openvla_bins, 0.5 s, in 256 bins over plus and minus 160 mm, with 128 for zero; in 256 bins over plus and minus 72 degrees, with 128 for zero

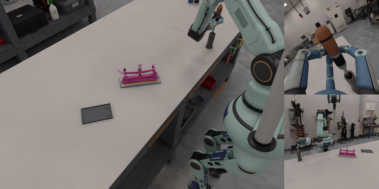R 449 -479 1297, 61 -58 54, 40 82 42, 20, tips 0 -16 140, 23 16 144, -10 -1 137. Base. Camera 836, -1 -69 -73

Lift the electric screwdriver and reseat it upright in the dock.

128 128 128 128 128 128 9 128 128 129 128 127 128 128 129 129 128 128 128
